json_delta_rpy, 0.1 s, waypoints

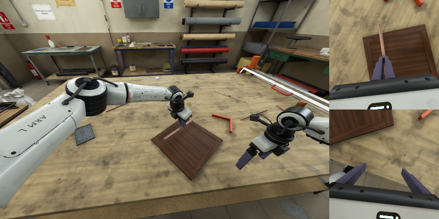R 465 -315 834, 0 0 -100, 51 -86 0, 128. L 631 -2 835, 28 -22 -93, -63 -78 0, 7. Base. Camera 154 16 1317, 77 15 -62, 20 -98 0

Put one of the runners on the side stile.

{"right": {"position": {"x": 10.8, "y": 17.5, "z": 1.0}, "rotation": {"roll": -0.2, "pitch": 0.2, "yaw": 0.9}}, "left": {"position": {"x": 0.3, "y": 23.5, "z": 0.0}, "rotation": {"roll": -0.4, "pitch": -0.3, "yaw": 0.8}, "grip": 0.00}, "base": {"forward": 1.0, "left": 0.0, "turn_left": -2.5}}
